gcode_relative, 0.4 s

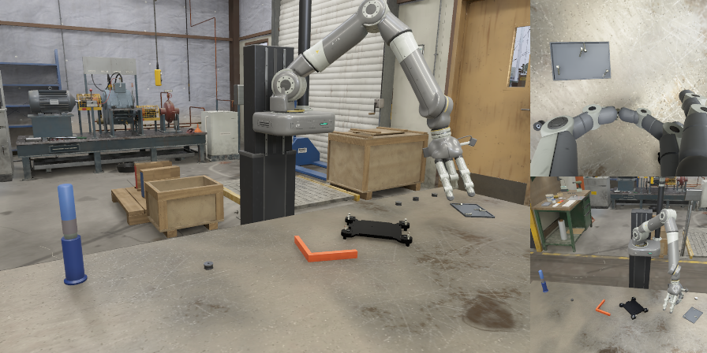R 589 302 104, 22 15 -96, 73 -68 6, 2, tips 0 -15 158, 30 105 171, 0 10 160, -30 106 171. Base. Camera 1342 -880 426, -84 50 -22, 51 86 0

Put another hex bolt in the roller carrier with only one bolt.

G91 G1 X-4.5 Y-42.8 Z12.7 A4.2 B-4.0 C5.7 S0.0
M100 (thumb) 0.0 1.0 0.0
